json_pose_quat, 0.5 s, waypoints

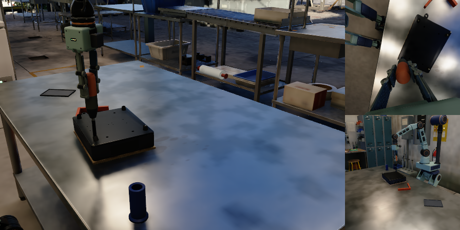R 431 -128 236, 0 4 -100, 86 51 2, 36. Base. Camera 85 -1018 532, 54 75 -38, 81 -59 -1
{"arm": {"position": [0.431, -0.128, 0.236], "rotation": [0.010, -0.494, -0.869, -0.018], "gripper": 0.036}, "base": [0.000, 0.000, 0.000]}

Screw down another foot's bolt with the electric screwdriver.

{"arm": {"position": [0.430, -0.131, 0.231], "rotation": [0.008, -0.499, -0.867, -0.016], "gripper": 0.027}}
